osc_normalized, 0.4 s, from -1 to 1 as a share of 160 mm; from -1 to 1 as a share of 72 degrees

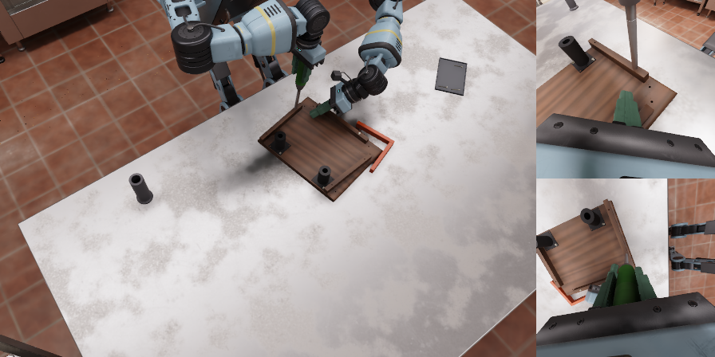R 447 -85 953, 0 -9 -100, -100 -5 1, 33. L 495 -51 792, -35 -72 -61, -68 63 -36, 0. Base. Camera 1117 -696 1961, -39 29 -88, 59 81 1

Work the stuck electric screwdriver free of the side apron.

[-0.032, -0.020, -0.002, 0.006, 0.004, 0.502, 0.60, 0.000, 0.000, 0.000, 0.000, 0.000, 0.000, 1.00, 0.000, 0.000, 0.000]
